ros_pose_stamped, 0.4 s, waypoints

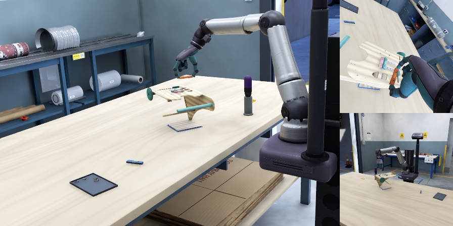R 613 -74 226, -1 1 -100, 70 72 -1, 36, tips 15 13 119, 15 83 120, 7 45 63, -10 43 56, -22 41 51. Base. Camera -509 1482 622, 59 -75 -28, -79 -60 -6
pose: {position: {x: 0.6125, y: -0.0743, z: 0.2262}, orientation: {x: -0.376, y: -0.927, z: 0.000, w: 0.007}}
gripper: {position: 0.0360}
thumb: {thumb_x: 0.0149, thumb_y: 0.0129, thumb_z: 0.1191}
index: {index_x: 0.0152, index_y: 0.0827, index_z: 0.1203}
middle: {middle_x: 0.0067, middle_y: 0.0451, middle_z: 0.0626}
ring: {ring_x: -0.0099, ring_y: 0.0433, ring_z: 0.0557}
little: {little_x: -0.0215, little_y: 0.0414, little_z: 0.0511}
base: {forward: 0.0000, left: 0.0000, turn_left: 0.000}

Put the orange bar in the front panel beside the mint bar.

pose: {position: {x: 0.6321, y: -0.0177, z: 0.1968}, orientation: {x: -0.253, y: -0.967, z: -0.003, w: 0.007}}
gripper: {position: 0.0210}
thumb: {thumb_x: 0.0152, thumb_y: 0.0144, thumb_z: 0.1192}
index: {index_x: 0.0159, index_y: 0.0779, index_z: 0.1196}
middle: {middle_x: 0.0067, middle_y: 0.0449, middle_z: 0.0632}
ring: {ring_x: -0.0103, ring_y: 0.0430, ring_z: 0.0556}
little: {little_x: -0.0209, little_y: 0.0407, little_z: 0.0515}
base: {forward: -0.0001, left: 0.0002, turn_left: 0.000}
